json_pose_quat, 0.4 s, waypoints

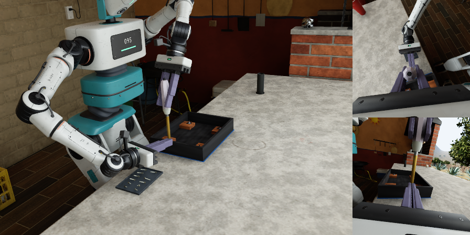R 434 -190 79, 21 97 -9, 98 -21 0, 1. L 430 -194 232, -7 -43 -90, -98 21 -2, 28. Base. Camera 1050 -1151 637, -48 80 -38, 87 49 -5
{"right": {"position": [0.434, -0.190, 0.079], "rotation": [0.424, -0.575, -0.463, -0.525], "gripper": 0.001}, "left": {"position": [0.430, -0.194, 0.232], "rotation": [0.168, 0.612, -0.758, 0.148], "gripper": 0.028}, "base": [0.000, 0.000, 0.000]}

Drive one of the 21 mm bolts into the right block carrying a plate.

{"right": {"position": [0.434, -0.190, 0.082], "rotation": [0.427, -0.571, -0.461, -0.528], "gripper": 0.000}, "left": {"position": [0.430, -0.192, 0.232], "rotation": [0.164, 0.612, -0.760, 0.147], "gripper": 0.000}}
